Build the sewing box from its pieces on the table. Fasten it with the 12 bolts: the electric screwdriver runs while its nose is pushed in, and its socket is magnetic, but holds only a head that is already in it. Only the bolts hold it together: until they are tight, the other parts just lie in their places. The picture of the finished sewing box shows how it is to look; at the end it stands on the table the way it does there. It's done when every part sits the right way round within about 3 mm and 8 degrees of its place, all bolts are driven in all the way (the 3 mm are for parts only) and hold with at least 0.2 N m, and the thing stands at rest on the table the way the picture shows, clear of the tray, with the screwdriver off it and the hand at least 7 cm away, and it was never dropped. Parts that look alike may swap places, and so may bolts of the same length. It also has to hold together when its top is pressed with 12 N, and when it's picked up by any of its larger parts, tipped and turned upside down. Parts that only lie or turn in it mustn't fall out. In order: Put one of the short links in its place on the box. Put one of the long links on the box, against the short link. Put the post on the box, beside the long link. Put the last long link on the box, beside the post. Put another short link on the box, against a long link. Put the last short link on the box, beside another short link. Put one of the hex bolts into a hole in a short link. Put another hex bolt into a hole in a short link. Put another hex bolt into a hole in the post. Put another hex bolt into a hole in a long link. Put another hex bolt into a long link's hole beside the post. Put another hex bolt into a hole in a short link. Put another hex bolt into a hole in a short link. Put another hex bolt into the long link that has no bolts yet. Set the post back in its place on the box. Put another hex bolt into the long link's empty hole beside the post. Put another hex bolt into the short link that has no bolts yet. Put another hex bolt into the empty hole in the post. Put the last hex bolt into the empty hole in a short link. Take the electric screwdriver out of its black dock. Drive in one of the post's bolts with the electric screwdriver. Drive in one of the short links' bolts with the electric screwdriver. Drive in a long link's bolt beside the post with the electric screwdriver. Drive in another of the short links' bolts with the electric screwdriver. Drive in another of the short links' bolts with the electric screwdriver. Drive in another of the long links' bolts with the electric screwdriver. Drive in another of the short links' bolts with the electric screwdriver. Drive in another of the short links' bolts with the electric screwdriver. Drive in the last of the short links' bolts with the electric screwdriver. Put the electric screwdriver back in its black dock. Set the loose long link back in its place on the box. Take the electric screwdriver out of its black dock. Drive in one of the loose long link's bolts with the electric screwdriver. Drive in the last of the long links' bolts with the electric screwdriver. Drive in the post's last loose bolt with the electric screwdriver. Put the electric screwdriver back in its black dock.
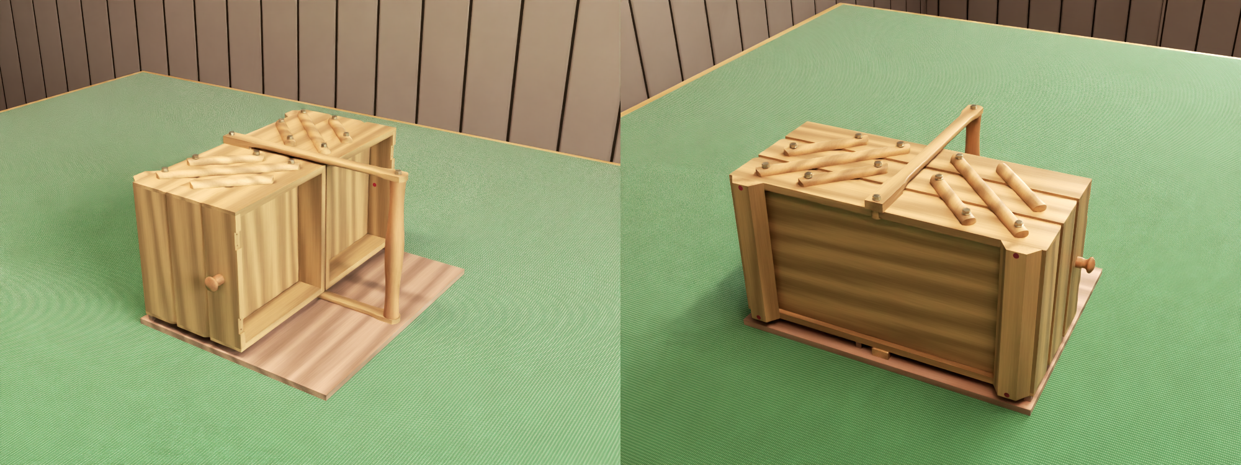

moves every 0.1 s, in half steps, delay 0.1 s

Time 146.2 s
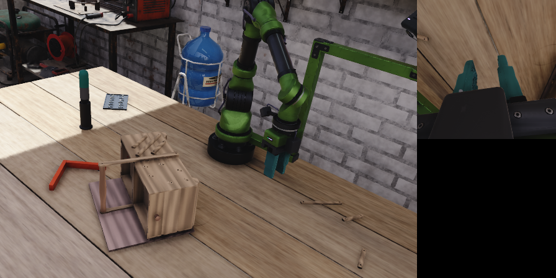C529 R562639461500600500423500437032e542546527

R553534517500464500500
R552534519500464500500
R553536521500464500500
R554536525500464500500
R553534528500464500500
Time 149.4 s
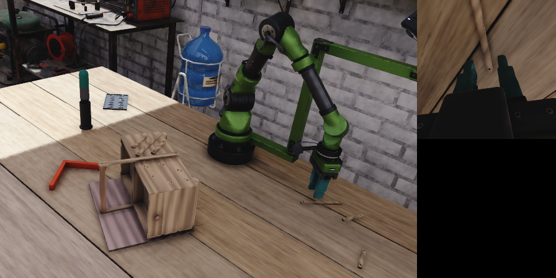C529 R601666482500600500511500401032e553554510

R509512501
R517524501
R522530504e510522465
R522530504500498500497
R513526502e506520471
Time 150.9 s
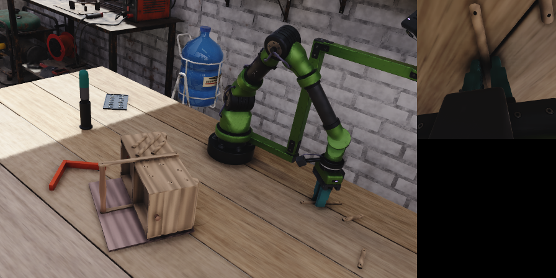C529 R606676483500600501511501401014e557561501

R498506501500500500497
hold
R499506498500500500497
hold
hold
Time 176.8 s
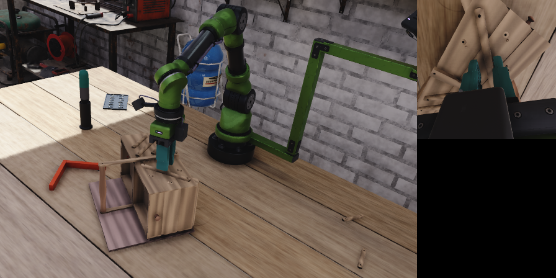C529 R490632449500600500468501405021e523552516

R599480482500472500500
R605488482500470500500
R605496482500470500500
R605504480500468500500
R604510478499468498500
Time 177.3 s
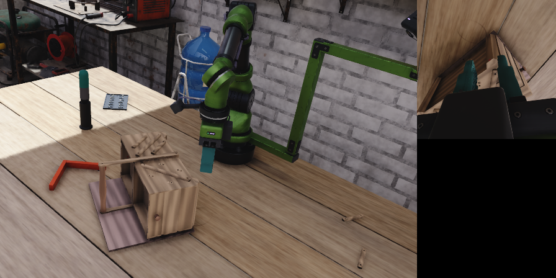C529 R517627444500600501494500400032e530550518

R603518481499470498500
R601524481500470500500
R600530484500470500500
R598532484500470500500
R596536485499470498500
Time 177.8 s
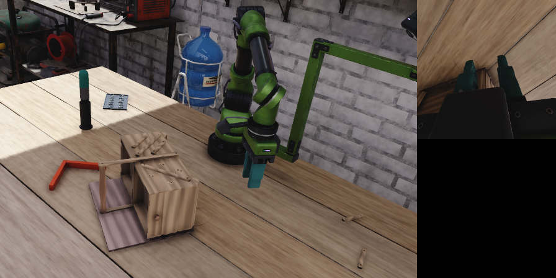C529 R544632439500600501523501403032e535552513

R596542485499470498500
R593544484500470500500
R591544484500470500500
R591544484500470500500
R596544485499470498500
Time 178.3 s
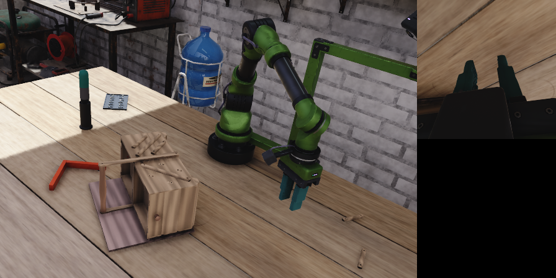C529 R569643435499600501549501413032e541558502

R598542486499472498500
R596542485500472500500
R596542485500470500500
R594542485497470499500
R592542486497472499500
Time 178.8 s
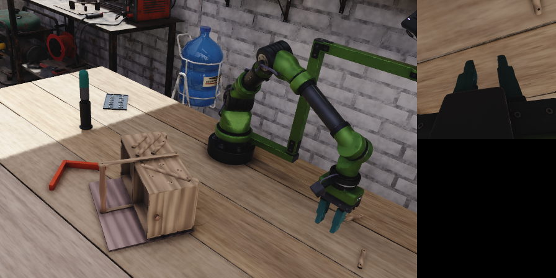C529 R595655431499600502571502429032e553570489

R588542485499472498500
R575536485500476500500e536566468
R559528488500480500500
R541520491499486498500e516542483
R528512495497492499500
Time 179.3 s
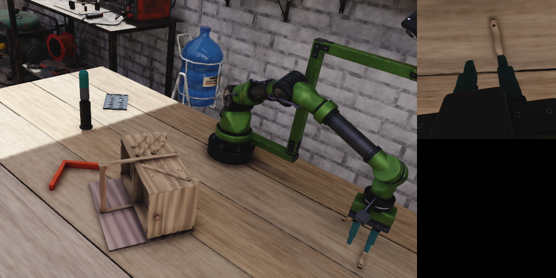C529 R616665428499600501585501448032e565586481

R511504496
hold
R499500498500500500500
hold
hold
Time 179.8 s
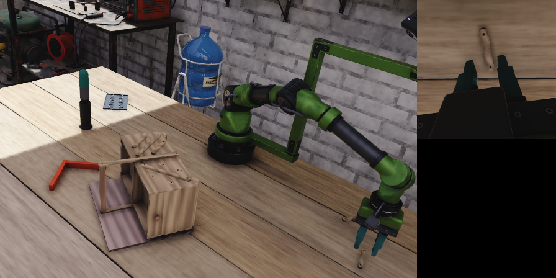C529 R620666427500600500587501451032e567590480

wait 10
R500502500500500500497
R503512503e491510492
R506526505
R506532505500498500500
R506530505500498500497
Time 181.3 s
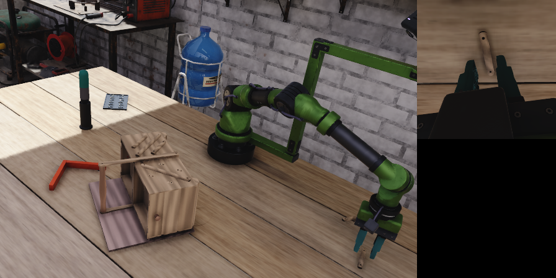C529 R620670427499600501587501451029e566592479

R503526503
R501522502500500500497
R500516500
R499514498500500500497
hold
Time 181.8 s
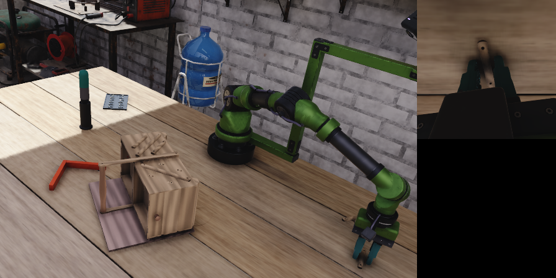C529 R621676428499600500588501452020e567594478

hold
R500506500500500500497
hold
R498506501500500500497
hold
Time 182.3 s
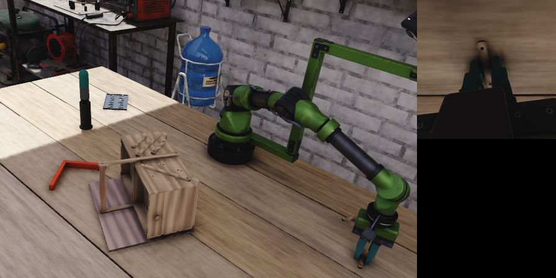C529 R621676428500600500587501452015e567595478

R500506500500500500497
hold
R500506500500498500497
hold
hold
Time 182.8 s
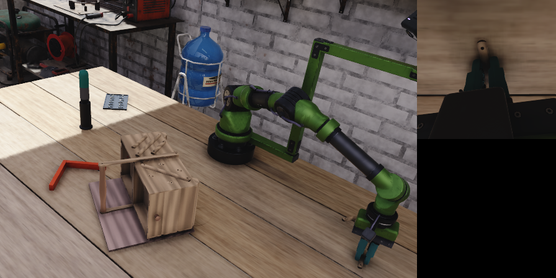C529 R621676428500600500588501452011e567595478

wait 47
R500504500500500500496
R500494500
R501476502
R483456505500506500500
R457444511500514500500e454448508
R433444513502522499500
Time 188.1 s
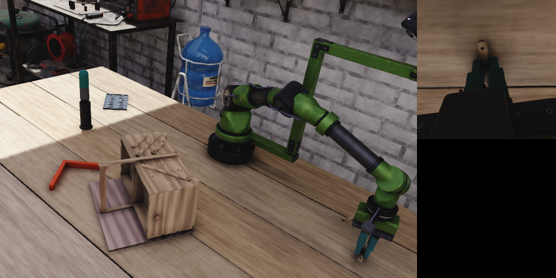C529 R618670429500600500586500449011e566591479

R419448515502528499500
R411452517500530500500
R409454518500530500500
R409454518503530501500
R407454518503530501500
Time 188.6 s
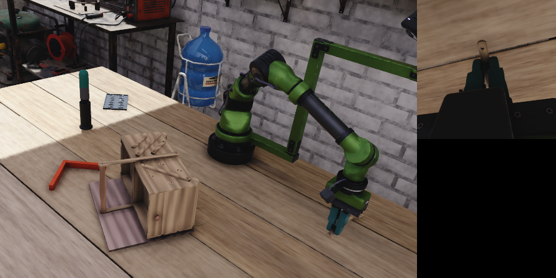C529 R596656433500600500571500429011e548574485

R408456520501530502500
R408458520500528500500
R410458520502528499500
R408458520503530501500
R408458520501530502500
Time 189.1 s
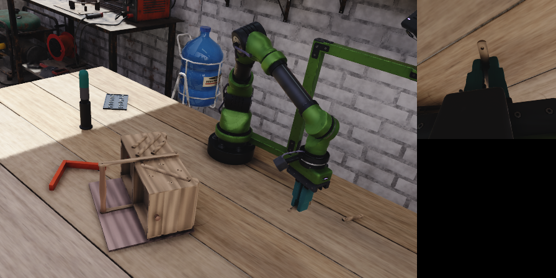C529 R572645438500600500549500413011e534560499

R410458520500530500500
R410458520502530499500
R410458520503530501500
R408460520501530502500
R406464521500530500500
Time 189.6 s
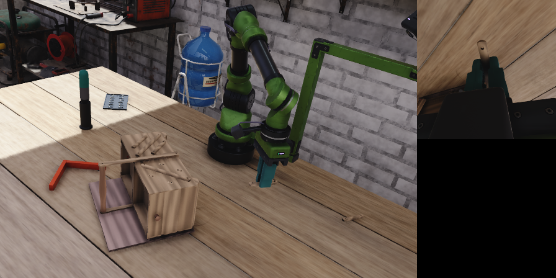C529 R548633444500600500523500403011e529552513

R404468522500530500500
R402472520500530500500
R399478519500530500500
R397482519501530502500
R399488519503530501500
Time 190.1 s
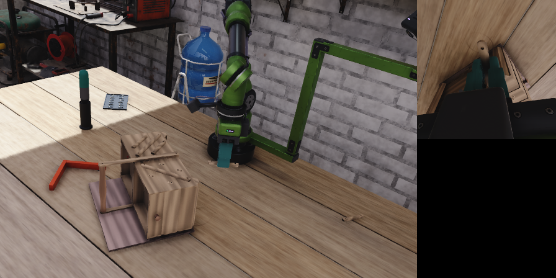C529 R521626449501600500495500400011e527549524

R402496520502528499500
R406500521500528500500
R410500522501528502500
R429510516501522502500
R451526511500514500500
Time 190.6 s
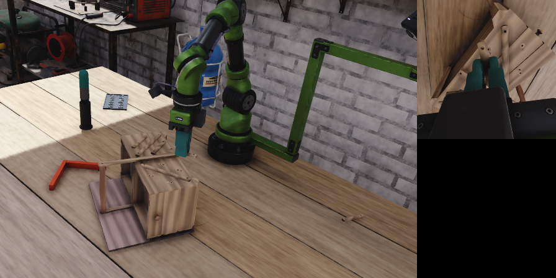C529 R496625454501600501469501405011e522549525

R473534506500508500500
R490528501
R500516500
R502508499
R500502500
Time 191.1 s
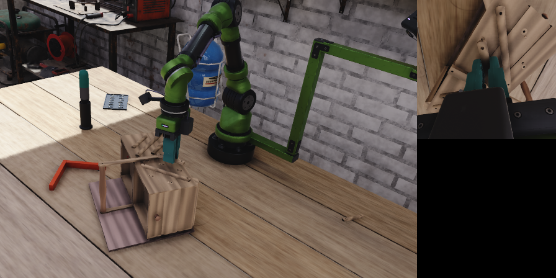C529 R491631456501600501465501406011e519550524

hold
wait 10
R500502500
R500512500
R500522500
R500522500500498500500
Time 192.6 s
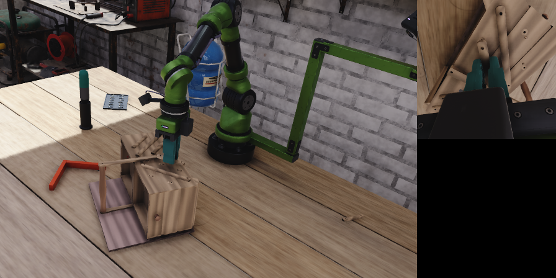C529 R491633455501600501465501406011e519551524

R500516500
R501510502
hold
R500502500
hold
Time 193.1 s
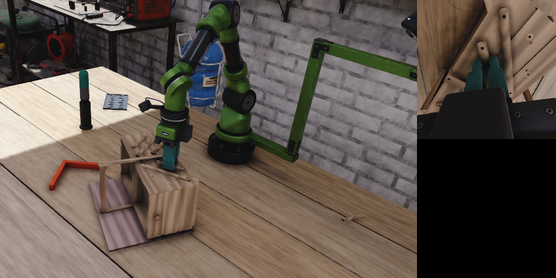C529 R491637456501600501465501406011e518551523

R502502499
R502502499
R500504500
hold
R500502500
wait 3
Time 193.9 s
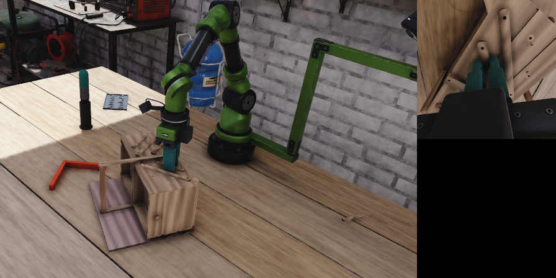C529 R491637456501600501466501406011e518551523

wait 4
R500500500498500501515
R500500500498500501510
hold
hold
hold
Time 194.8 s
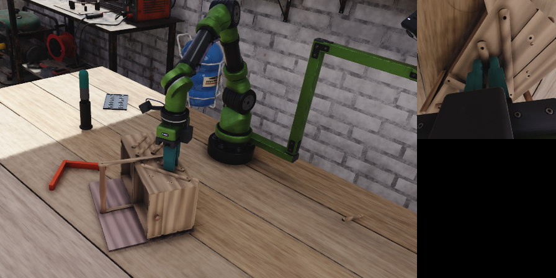C529 R491637456500600500466500406016e518551523

hold
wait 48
R500490500
R502472499
R519456500500498500511
R547448502500492500500
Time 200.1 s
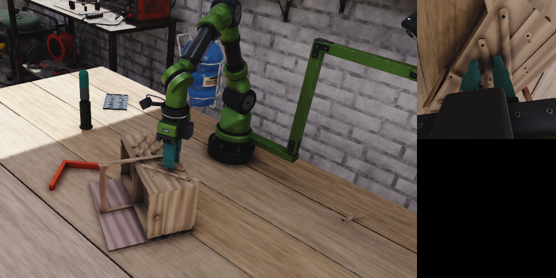C529 R492633456500600500466500406021e519551524

R576458502502488499500
R595482502502486499500
R603506501500484500500
R605518501500484500500
R604526499500484500500
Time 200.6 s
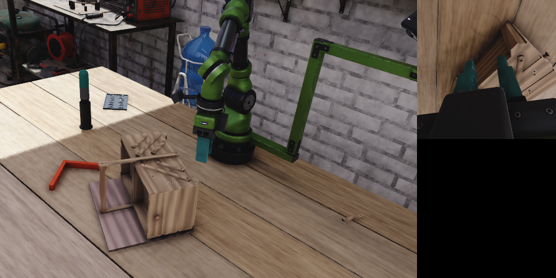C529 R514628456500600500477500403032e528547529

R601530496500484500500
R601534496500484500500
R600538498499484498500
R601538502499486498500
R599536503499486498500
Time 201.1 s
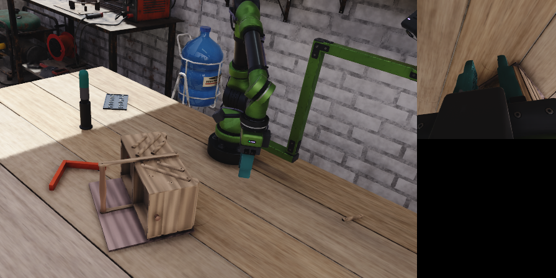C529 R542637456500600500492500400032e532547526

R600534505500484500500
R600532506500484500500
R601532508500486500500
R599534507499486498500
R599534507499486498500
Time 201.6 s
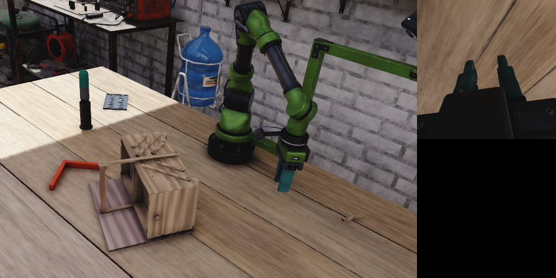C529 R569646457500600501505501400032e535550517

R599534507500486500500
R598534511500486500500
R598532513499484498500
R600532517499484498500
R600534519500486500500
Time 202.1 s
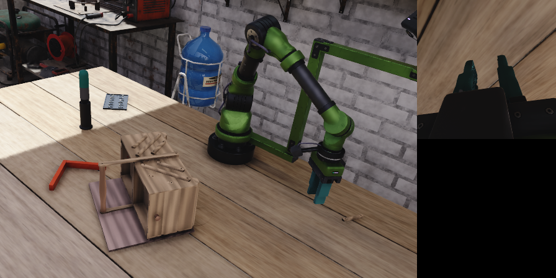C529 R595655460500600501519501402032e543556504

R598534520500486500500
R596532520499486498500
R584530522499486498500e548536472
R569526520499488498500e535538472
R552520513499492498500e523534474
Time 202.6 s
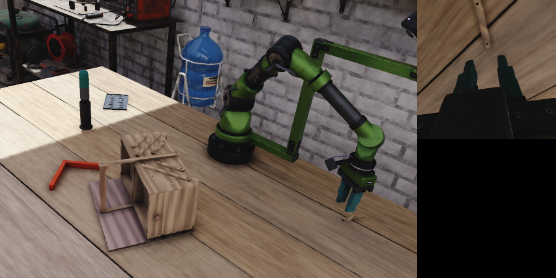C529 R620664466500600501532501405032e558566495

R538514509500494500500
R523510506e511516488
hold
R500500500
hold
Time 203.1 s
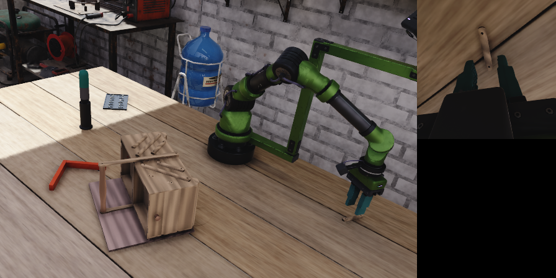C529 R627666468499600501535501406032e563572490

hold
R500500500
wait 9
R500502500500500500497
R503514501e498512488
R507524502e498522480
R508530504
R508528504
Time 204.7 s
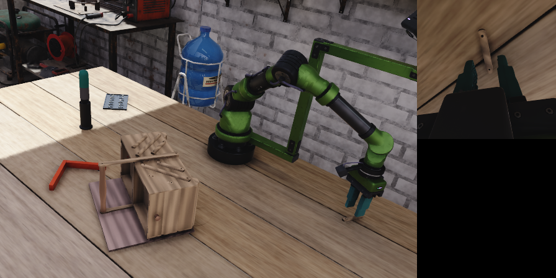C529 R627669468499600501535501406032e563575488

R505526503499498498497e503516489
R503520501
R500518500500500500497e496516487
R500514500
R499510498500500500497
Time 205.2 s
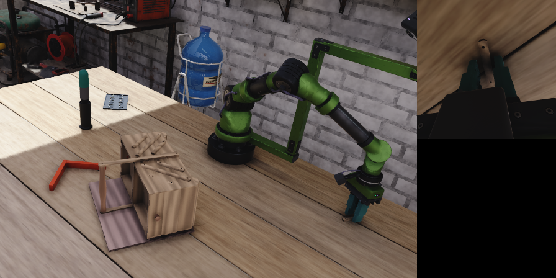C529 R628675468500600501536501407023e563579485

hold
R498504501500500500497
hold
R500504500500500500497
hold
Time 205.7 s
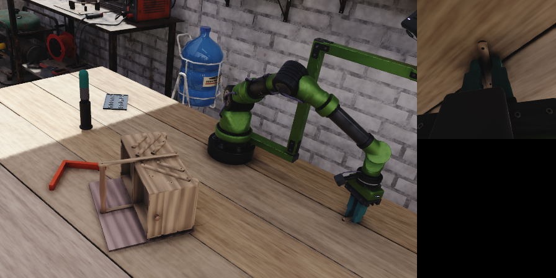C529 R628676468500600500536500407017e563580485

R500504500500500500497
hold
R500504500500500500497
hold
R500504500500500500497
